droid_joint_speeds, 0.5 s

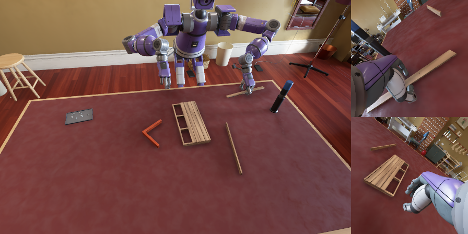R joints 79 67 -36 123 56 -82 45, 512 -279 141, 0 0 -100, 100 0 0, 27, tips 15 26 125, 24 68 126, 7 68 126, -10 40 66. L joints 124 68 -119 124 33 -60 90, 484 265 1, -1 0 -100, -98 -19 1, 18, tips 17 -24 106, 17 -70 107, 6 -43 74, -10 -40 66. Torso joints 327. Base. Camera 1376 -371 789, -67 12 -73, 15 99 2

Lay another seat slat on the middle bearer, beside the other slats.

[0.00, 0.00, 0.00, 0.00, 0.00, 0.00, 0.00, 0.73, 0.000, 0.000, 0.000, 0.000, 0.000, 0.000, 0.000, 0.000, 0.000, 0.000, 0.000, 0.000, -0.03, -0.01, 0.00, -0.02, -0.03, 0.01, 0.02, 0.84, 0.000, -0.007, 0.000, 0.000, 0.006, 0.001, 0.000, 0.000, 0.000, 0.000, 0.000, 0.000, 0.000, 0.000, 0.000, 0.000]
